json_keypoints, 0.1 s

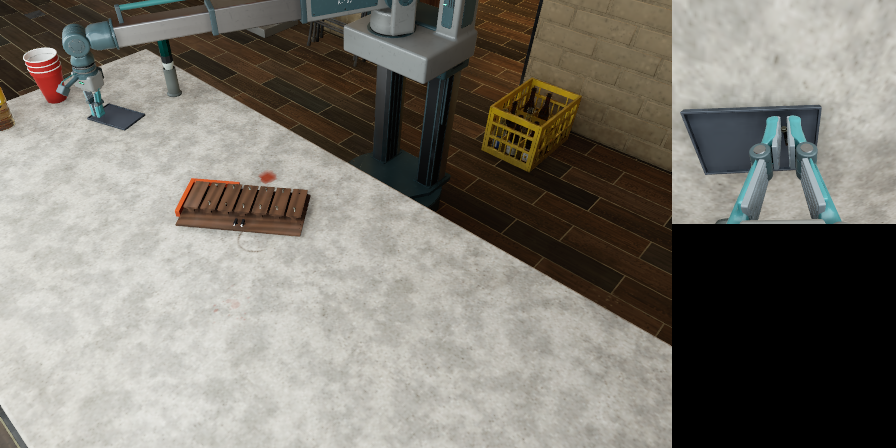R 911 -432 35, 1 -5 -100, 35 -94 5, 6. Base. Camera 1465 1122 936, -52 -51 -68, -70 72 0
{"arm": {"points": [910.1, -425.8, 154.6, 906.6, -420.0, 34.1, 915.6, -444.3, 35.5]}, "base": [0.0, 0.0, 0.000]}

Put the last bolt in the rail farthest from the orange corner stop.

{"arm": {"points": [888.6, -375.8, 166.6, 894.4, -361.4, 47.2, 902.2, -379.8, 47.0]}}
